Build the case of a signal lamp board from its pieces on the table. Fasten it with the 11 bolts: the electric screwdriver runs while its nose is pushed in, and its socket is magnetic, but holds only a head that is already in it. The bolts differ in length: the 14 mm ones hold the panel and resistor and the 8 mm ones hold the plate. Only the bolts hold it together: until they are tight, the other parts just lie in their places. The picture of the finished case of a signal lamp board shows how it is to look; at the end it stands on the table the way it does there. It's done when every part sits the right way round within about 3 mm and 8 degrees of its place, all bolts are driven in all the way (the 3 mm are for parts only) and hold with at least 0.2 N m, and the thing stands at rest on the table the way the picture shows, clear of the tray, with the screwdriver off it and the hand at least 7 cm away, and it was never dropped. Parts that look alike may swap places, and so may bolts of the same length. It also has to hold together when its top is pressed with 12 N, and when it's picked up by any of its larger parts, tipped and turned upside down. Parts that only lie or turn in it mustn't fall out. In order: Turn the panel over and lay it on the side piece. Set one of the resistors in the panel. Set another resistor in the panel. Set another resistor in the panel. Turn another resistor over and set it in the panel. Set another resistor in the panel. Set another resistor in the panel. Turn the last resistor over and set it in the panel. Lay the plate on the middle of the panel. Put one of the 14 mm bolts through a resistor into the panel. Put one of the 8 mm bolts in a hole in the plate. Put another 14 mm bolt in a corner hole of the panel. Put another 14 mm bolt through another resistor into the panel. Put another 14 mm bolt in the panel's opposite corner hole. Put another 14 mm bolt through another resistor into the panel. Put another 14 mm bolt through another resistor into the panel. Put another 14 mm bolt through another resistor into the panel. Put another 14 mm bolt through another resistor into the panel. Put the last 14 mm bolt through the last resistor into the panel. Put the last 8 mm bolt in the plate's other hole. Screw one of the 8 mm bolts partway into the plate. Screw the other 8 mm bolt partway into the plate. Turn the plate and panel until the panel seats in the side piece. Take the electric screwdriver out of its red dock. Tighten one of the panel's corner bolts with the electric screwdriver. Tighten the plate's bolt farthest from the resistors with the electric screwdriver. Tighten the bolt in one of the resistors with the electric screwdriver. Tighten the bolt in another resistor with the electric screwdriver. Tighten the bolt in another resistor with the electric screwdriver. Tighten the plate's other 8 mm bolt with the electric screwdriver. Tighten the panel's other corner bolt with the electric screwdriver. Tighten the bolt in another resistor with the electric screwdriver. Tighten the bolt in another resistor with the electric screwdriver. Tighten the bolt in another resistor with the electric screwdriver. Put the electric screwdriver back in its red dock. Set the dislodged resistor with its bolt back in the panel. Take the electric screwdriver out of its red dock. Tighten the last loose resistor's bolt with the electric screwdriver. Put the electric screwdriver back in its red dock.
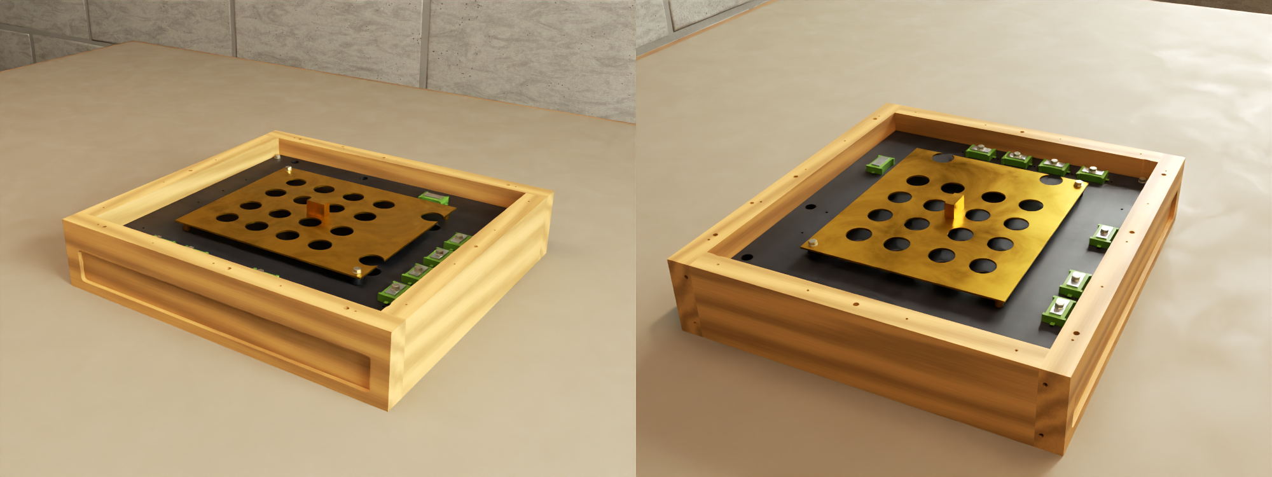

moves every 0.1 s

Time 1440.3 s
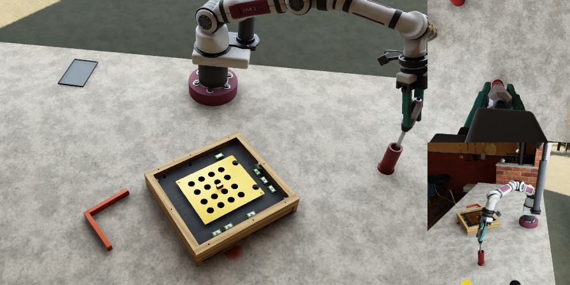C548 R623696442520594472417501445029

R499520500
R499523500
R499524500
R500523500
